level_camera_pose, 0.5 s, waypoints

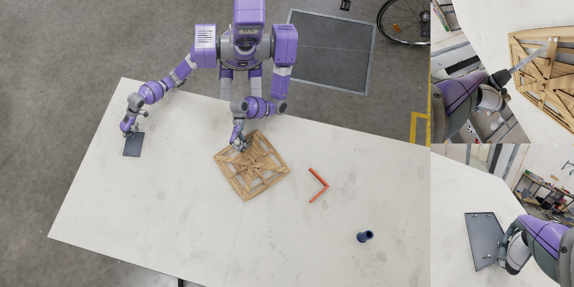R -513 1675 796, 8 99 -11, -78 -1 -63, 2, tips 17 34 106, 18 59 108, 7 44 74, -10 40 66. L 97 1538 627, 59 35 -73, 81 -34 49, 0, tips 35 -64 102, 20 -39 67, 6 -38 66, -9 -35 60. Base. Camera 1689, -3 92 40, 100 3 0
R372919449508599489422499437002t500500500i500500500m500500500r500500500 L524884407559535427581466549000t500500500i500500500m500500500r500500500 B500500500

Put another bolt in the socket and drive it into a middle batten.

R373918451501598482400500493002 L524884407559535427581466548000t499500500i500492490m500493493r500492494
